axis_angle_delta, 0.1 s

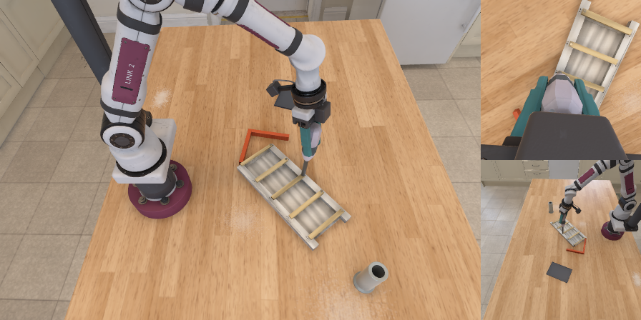R 407 39 923, 17 -12 -98, -57 -82 0, 33. Camera 282 -392 1489, -7 57 -82, 100 3 -6

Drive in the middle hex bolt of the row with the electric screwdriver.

rotation: 0.00 0.00 1.00 0.5; gripper: 2.3
